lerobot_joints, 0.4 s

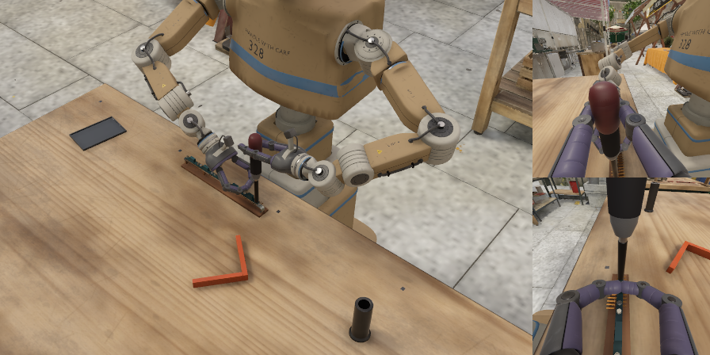R joints 67 9 -88 84 -29 1 150, 373 150 58, 0 86 -50, 100 0 0, 0, tips 0 -6 130, 0 5 130. L joints 62 67 -69 106 -28 52 146, 352 165 215, -9 -99 -13, -100 9 0, 13, tips 0 -7 151, 0 -37 157. Torso joints 415. Base. Camera 1220 992 1178, -55 -50 -67, -67 74 -1
{"right_j1.pos": 67.3, "right_j2.pos": 9.1, "right_j3.pos": -88.2, "right_j4.pos": 83.6, "right_j5.pos": -28.9, "right_j6.pos": 1.5, "right_j7.pos": 150.0, "right_grip.pos": 0, "right_thumb_x.pos": 0.0, "right_thumb_y.pos": -6.4, "right_thumb_z.pos": 129.5, "right_index_x.pos": 0.0, "right_index_y.pos": 5.0, "right_index_z.pos": 130.3, "left_j1.pos": 61.8, "left_j2.pos": 66.8, "left_j3.pos": -69.1, "left_j4.pos": 106.0, "left_j5.pos": -27.6, "left_j6.pos": 52.4, "left_j7.pos": 146.4, "left_grip.pos": 11, "left_thumb_x.pos": 0.0, "left_thumb_y.pos": -7.1, "left_thumb_z.pos": 150.5, "left_index_x.pos": 0.0, "left_index_y.pos": -37.0, "left_index_z.pos": 157.0, "t1.pos": 414.9, "forward.pos": 0.0, "left.pos": 0.0, "turn_left.pos": 0.0}

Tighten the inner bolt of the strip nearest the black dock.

{"right_j1.pos": 67.9, "right_j2.pos": 11.0, "right_j3.pos": -89.3, "right_j4.pos": 85.2, "right_j5.pos": -27.9, "right_j6.pos": 2.1, "right_j7.pos": 150.5, "right_grip.pos": 0, "right_thumb_x.pos": 0.0, "right_thumb_y.pos": -4.5, "right_thumb_z.pos": 128.0, "right_index_x.pos": 0.0, "right_index_y.pos": 0.4, "right_index_z.pos": 127.1, "left_j1.pos": 63.4, "left_j2.pos": 65.9, "left_j3.pos": -69.3, "left_j4.pos": 106.8, "left_j5.pos": -29.9, "left_j6.pos": 50.3, "left_j7.pos": 148.0, "left_grip.pos": 0, "left_thumb_x.pos": 5.0, "left_thumb_y.pos": -55.6, "left_thumb_z.pos": 111.3, "left_index_x.pos": -5.0, "left_index_y.pos": 25.1, "left_index_z.pos": 140.0, "t1.pos": 415.5, "forward.pos": 0.1, "left.pos": 0.0, "turn_left.pos": 0.0}
